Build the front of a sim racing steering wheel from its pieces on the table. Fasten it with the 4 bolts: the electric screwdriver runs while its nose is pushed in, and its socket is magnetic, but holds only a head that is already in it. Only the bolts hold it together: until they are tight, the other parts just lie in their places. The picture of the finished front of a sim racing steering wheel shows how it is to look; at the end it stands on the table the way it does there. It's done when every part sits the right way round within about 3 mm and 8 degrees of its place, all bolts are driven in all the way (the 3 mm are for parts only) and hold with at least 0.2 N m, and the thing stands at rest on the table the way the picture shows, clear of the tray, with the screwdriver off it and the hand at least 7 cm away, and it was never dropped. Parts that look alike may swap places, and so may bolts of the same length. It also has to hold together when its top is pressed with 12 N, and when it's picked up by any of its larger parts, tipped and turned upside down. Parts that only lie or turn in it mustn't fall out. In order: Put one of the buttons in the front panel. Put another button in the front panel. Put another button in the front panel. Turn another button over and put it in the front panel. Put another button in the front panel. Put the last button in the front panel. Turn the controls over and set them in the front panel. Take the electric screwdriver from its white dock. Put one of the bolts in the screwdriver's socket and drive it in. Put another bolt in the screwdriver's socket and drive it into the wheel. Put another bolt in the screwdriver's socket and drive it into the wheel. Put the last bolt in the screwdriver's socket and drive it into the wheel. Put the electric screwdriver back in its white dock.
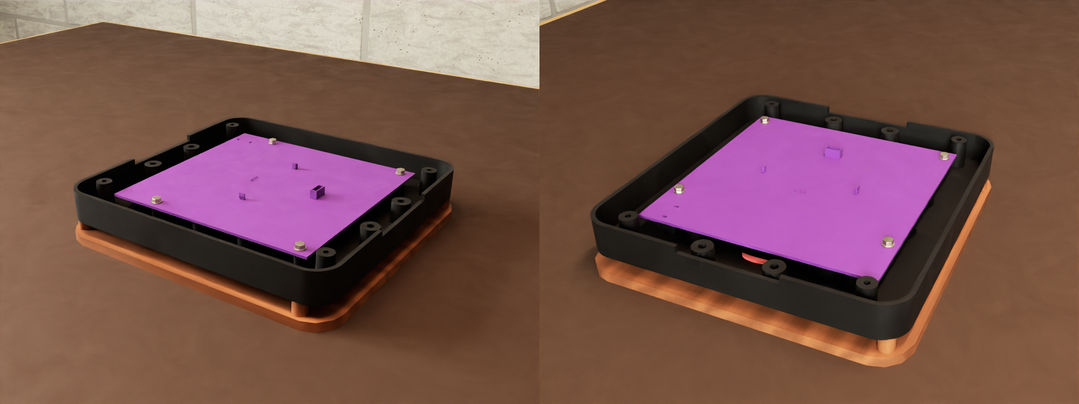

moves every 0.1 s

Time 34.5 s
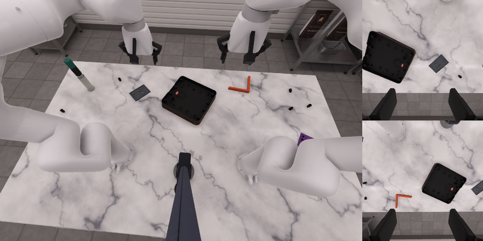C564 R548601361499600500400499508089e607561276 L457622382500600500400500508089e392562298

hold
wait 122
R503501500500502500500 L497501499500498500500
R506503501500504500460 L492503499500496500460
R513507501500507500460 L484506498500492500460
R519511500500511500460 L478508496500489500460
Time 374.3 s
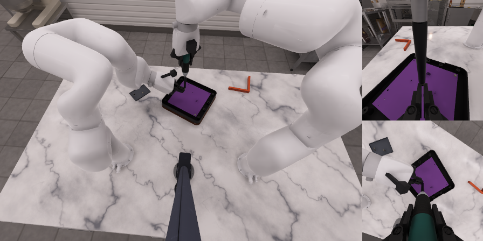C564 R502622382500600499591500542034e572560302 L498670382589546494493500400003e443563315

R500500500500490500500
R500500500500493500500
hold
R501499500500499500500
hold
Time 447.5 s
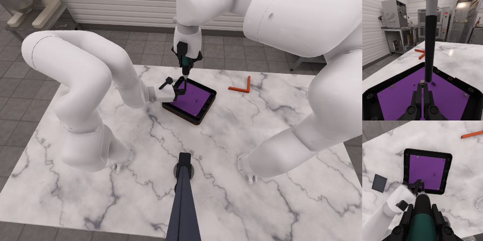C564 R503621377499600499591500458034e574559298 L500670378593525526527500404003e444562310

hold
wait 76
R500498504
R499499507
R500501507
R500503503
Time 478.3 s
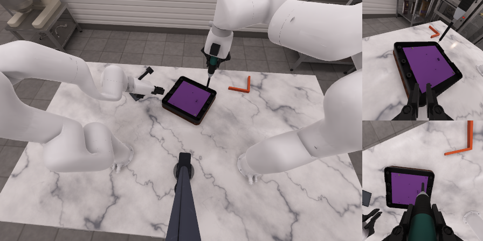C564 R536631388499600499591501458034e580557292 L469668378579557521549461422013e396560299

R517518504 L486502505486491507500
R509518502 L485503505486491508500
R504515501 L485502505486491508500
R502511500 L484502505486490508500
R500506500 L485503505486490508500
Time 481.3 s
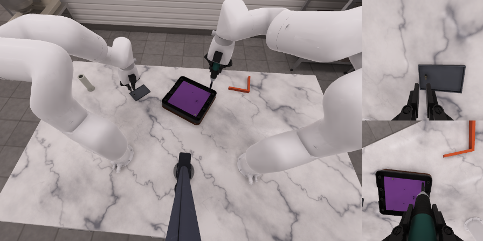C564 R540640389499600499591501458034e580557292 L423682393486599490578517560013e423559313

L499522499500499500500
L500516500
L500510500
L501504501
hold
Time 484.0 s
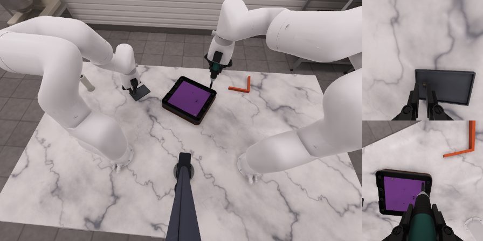C564 R540640389499600499591500458034e580557293 L423689393487599490577516562013e425560319

L500505500
L500504501500499500500
L500504500
L500504500
L500505499
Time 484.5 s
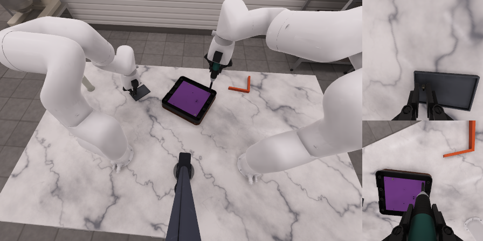C564 R540640389499600499591500458034e580557293 L423691393487599489575517564013e426561321

L500504500
L500504500
L501503501
L501502500
L500501500
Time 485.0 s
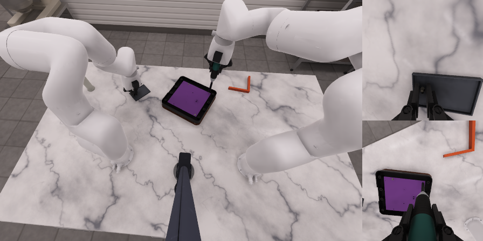C564 R540640389499600499591500458034e580557293 L424693393487599489575517564013e427562322

hold
L500500500500499500487
hold
hold
hold
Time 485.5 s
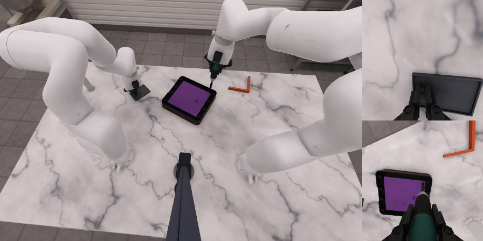C564 R540640389499600499591500458034e580557293 L423693393487599489575517564009e427562322

hold
hold
hold
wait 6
L500499500
L500497500
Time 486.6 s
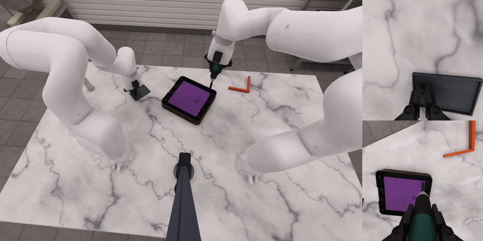C564 R540640389499600499591500458034e580557293 L424693393487599489575517564008e427562322

L501494501
L502492501
L503493502
L503497502
L503502501
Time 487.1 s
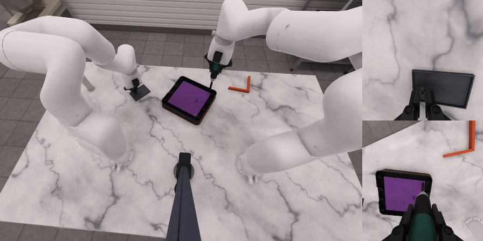C564 R540640389499600499591500458034e580557293 L425690393487599489575517564008e426561321

L502505501
L501507500
L500506500
hold
L500502500
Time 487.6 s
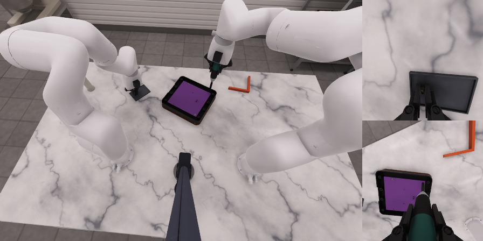C564 R540640389499600499591500458034e580557293 L425693394487599489575517564008e427562323

L500501500
hold
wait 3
L500500500500500500514
L500500500500500500505
hold
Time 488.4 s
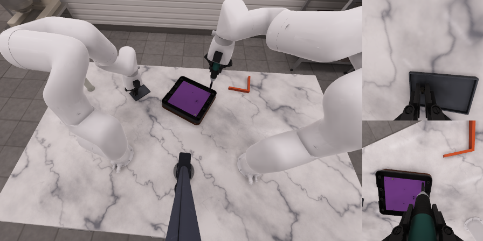C564 R540640389499600499591500458034e580557293 L425693393487599489575517564009e427562323

hold
hold
L500498500
L500497500
L501495500501501499500
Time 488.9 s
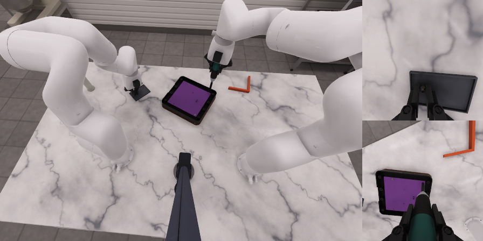C564 R540640389499600499591500458034e580557293 L425693393487599489575517564014e427562322

L501494498502501498496
L503492496503501496500
L504493494504502495500
L505494494505502494500
L504496493505502493500
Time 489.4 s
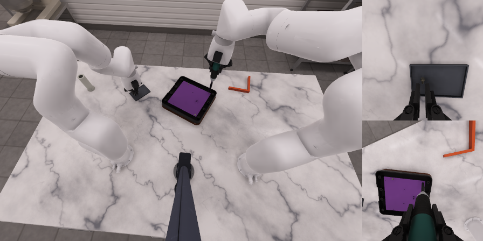C564 R540640389499600499591501458034e580557293 L427689391495600497578506563009e424559316

L503497494504501494500
L502499496503501496500
hold
hold
hold
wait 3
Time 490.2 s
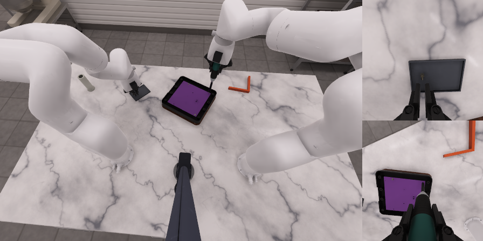C564 R540640389499600499591500458034e580557293 L428688390500600500579500562009e422558312

hold
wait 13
L500502499
L500504499
L500505499
L501505500
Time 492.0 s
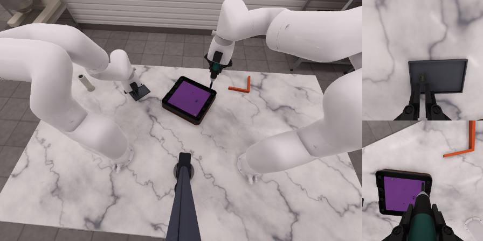C564 R540640389499600499591500458034e580557293 L428690389500600500579500562009e422559313

L500505500
L500505499
L500504500
L500505500
L500505501
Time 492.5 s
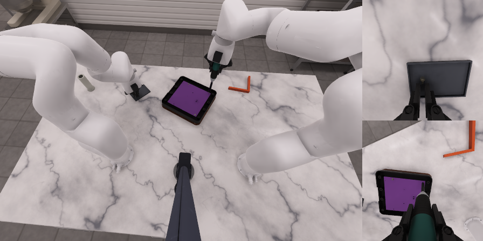C564 R540640389499600499591500458034e580557293 L428692389500600500579500562009e423559315

L499505500
L500504500
L500503500
hold
L500500500
hold
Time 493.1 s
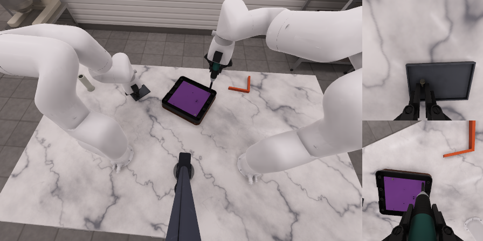C564 R540640389499600499591500458034e580557293 L428694389500600500579500562009e424560317

hold
hold
hold
hold
L500500500500500500495
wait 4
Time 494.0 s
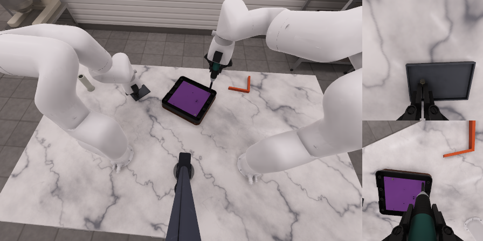C564 R540640389499600499591500458034e580557293 L428694389500600500579500562003e424560317

hold
hold
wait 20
R500500500
R499501500
R499502499
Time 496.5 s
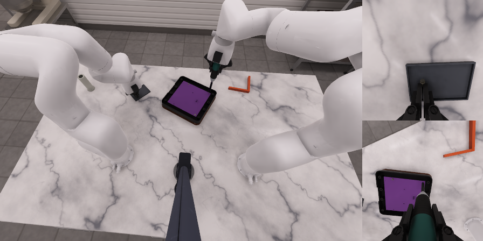C564 R540640389499600499591501458034e580557293 L428694389500600500579500562003e424560317

hold
R500500500
R500500500
R500501500
R500502500
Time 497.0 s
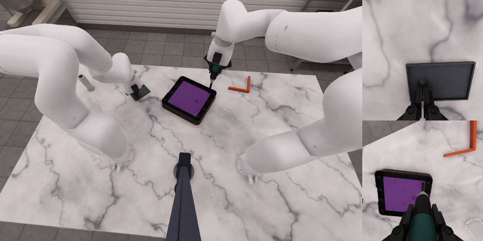C564 R540642389499600499591500458034e580557293 L428694389500600500579500562003e424560317

R501502501
R501502500
R501501500
R500501500
hold
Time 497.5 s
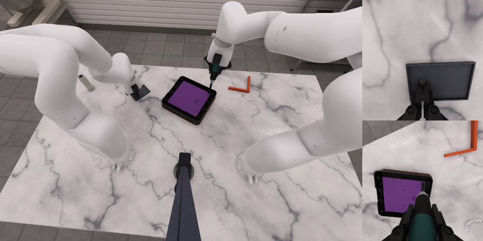C564 R540643389499600499591501458034e580557293 L428694389500600500579500562003e424560317

R500501500
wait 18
R500500500
R500502500
R500505500
R500507500
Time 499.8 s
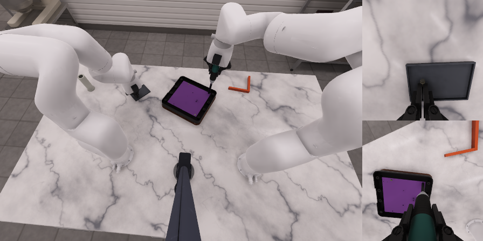C564 R540644389499600499591500458034e580557294 L428694389500600500579500562003e424560317

hold
R500506499
hold
R500506499
R500506499
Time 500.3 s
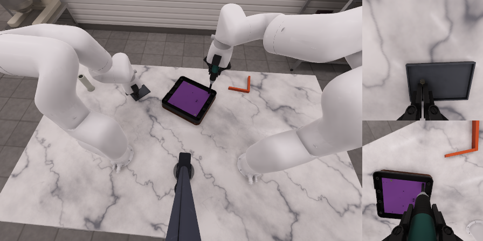C564 R540644389499600499591500458034e580557294 L428694389500600500579500562003e424560317

hold
hold
R500506498
hold
R500507498
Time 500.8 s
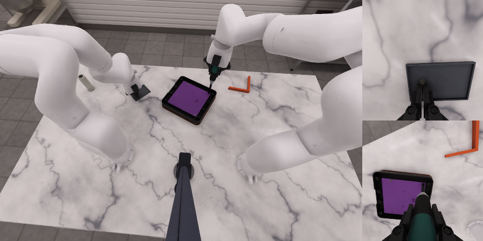C564 R540645390499600500591501458033e580557294 L428694389500600500579500562003e424560317

hold
R500507498
hold
hold
R500507497
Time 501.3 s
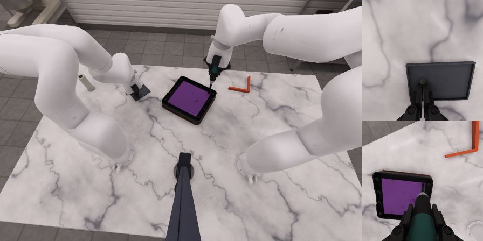C564 R540645390499600500591500458033e580557294 L428694389500600500579500562003e424560317

hold
R500507498
hold
hold
R500507498
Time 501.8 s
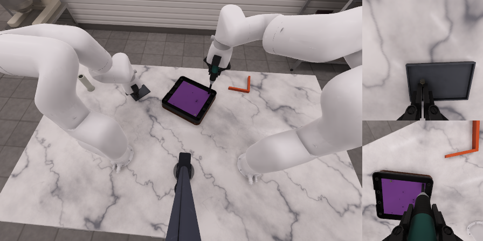C564 R540645390499600500591501458033e580557294 L428694389500600500579500562003e424560317

hold
hold
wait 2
R500507497
hold
hold
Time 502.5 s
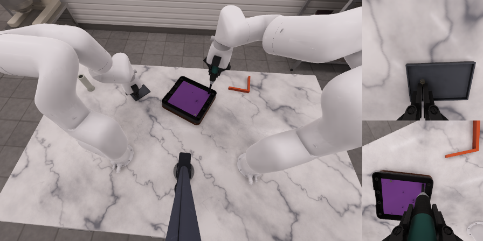C564 R540646390499600500591501458033e580557294 L428694389500600500579500562003e424560317

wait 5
L500499500
R500505497 L500496500
R499503497 L500490500
R499500497 L499484500
R499496497 L499476501
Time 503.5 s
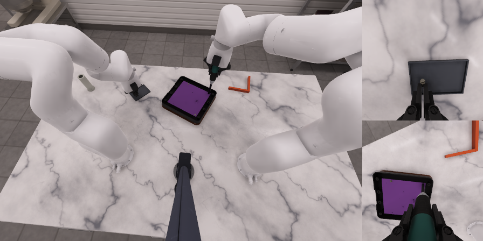C564 R540645389499600501591501458033e580557293 L427690389500600500579500562003e423559313

R500490498 L500469501
R499481499 L501466501500502499500
R499472501 L503468499500504498500
R497471499500501500500 L507475499500507496500
R493472497500502500500 L512484499499511494500
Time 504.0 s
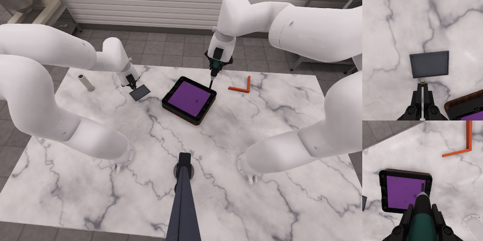C564 R540632388499600499590501457033e582555291 L431672389504600501583496555003e418555300

R483473496500504500500 L515493499499513492500
R474477493499507499500 L518497499500515491500
R465482491499509499500 L519500498501516491500
R458484490500511500500 L519500498502516490500
R457488490500512500500 L519501497502516490500
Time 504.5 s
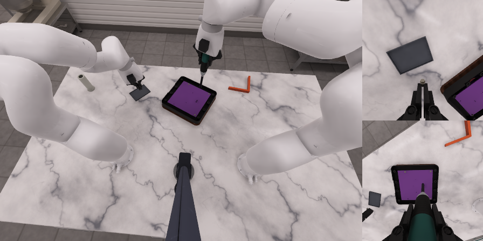C564 R522624384499600499583500444033e578557293 L439673388521598499593481530003e417557300

R456490489500512500500 L518501497503516490500
R460491490501511500500 L518500498504516490500
R464492491500509501500 L517500498504515490500
R473493494500507501500 L519500498505516490500
R483496496500505500500 L517500499505515490500
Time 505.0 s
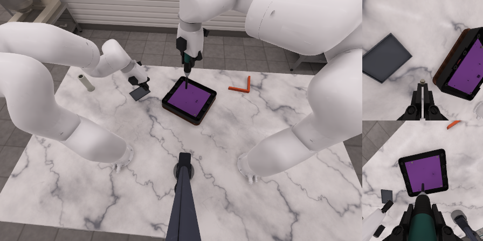C564 R505620380499600499573500431033e574559298 L448673387535594498594465504003e417557302

R490498498 L518500498506515490500
L518500498506515490500
L517500498506514490500
L517499499507514490500
L517499498508514490500
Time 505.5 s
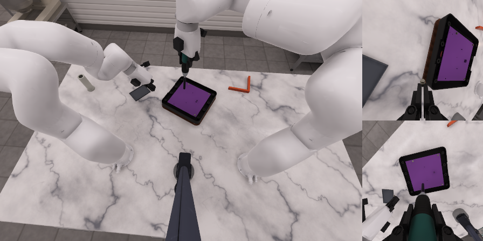C564 R502620379499600499571500430033e573559299 L458673387552585496581449471003e419557304

L518499497508514489500
L518499497509513489500
L517499498509513490500
L517500497509513490500
L517499498510512489500
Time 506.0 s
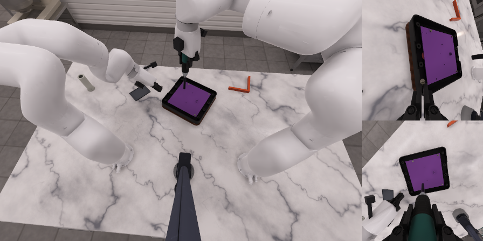C564 R503620379499600499571500430033e573559299 L467672385566575495561443445003e421558308

L518499499511511489500
L518499498511511490500
L518499498511511490500
L518499499511511489500
L518500498512511489500
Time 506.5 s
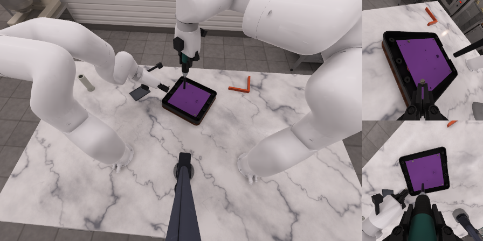C564 R503620379499600499571500430033e573559299 L477672384578562494536447423003e425559313

L517499499512510489500
L517499498513509489500
L516499498513508490500
L517499497513508490500
L517499498513508489500
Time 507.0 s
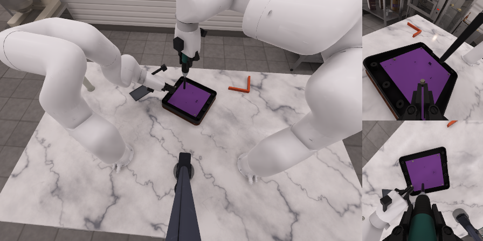C564 R503620379499600499571500430033e573559299 L486671383587548494514463408003e428560318

L517499498514508489500
L516499498514507489500
L517499498514506489500
L516499498514506489500
L516498498513505490500
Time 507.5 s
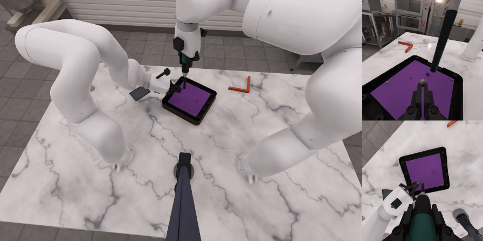C564 R503620379499600499571500430033e573559299 L495671382594532493496487401003e432564325

L514499498512504491500e511507510
L511500499509503493500
L507500500506501496500
L504500500503500498500
hold
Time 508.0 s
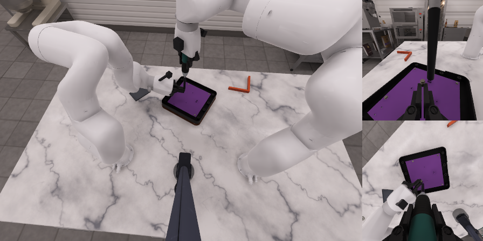C564 R503620379499600499571500430033e573559299 L499671382597525493493500400003e436566328

hold
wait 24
R501499503
R501499506
R502500508
R502501507
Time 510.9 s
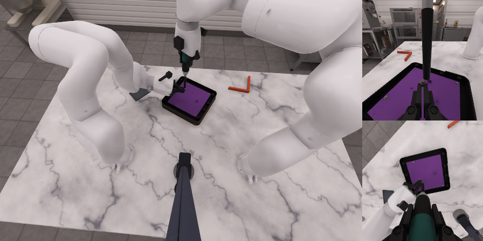C564 R503620381499600499571500430033e573560301 L499671382597525493493500400003e436566329

R501502504
R500502502 L500499500
R499501500
hold
hold
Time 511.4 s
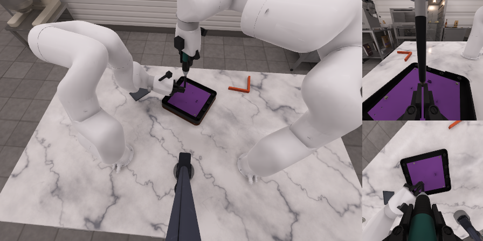C564 R503621383499600499571500430033e572560301 L499670382597525493493500400003e436566328

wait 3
R501500500
hold
R500501500500498500500
R500500500500496500500
R499501500500492500500
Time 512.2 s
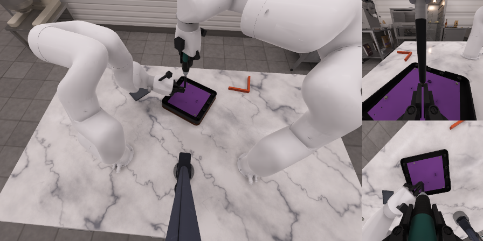C564 R503622383499600499573500432033e572560301 L499670382597525493493500400003e436566328

R499501500500489500500
R499501500500486500500
R499501500500484500500
R499501500500482500500
R499501500500482500500
